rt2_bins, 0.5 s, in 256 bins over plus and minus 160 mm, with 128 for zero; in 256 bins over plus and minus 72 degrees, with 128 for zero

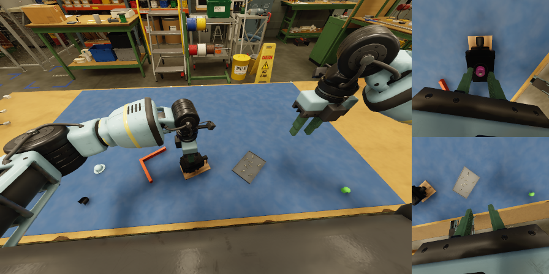R 431 -308 1043, 0 0 -100, 1 -100 0, 35. L 476 34 876, 0 1 -100, -99 -13 0, 33. Base. Head -4 50. Camera 175 -5 1341, 64 -5 -77, -7 -100 0

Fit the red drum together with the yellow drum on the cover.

0 128 128 128 128 128 128 173 128 127 153 128 128 128 177 128 128 128 128 128
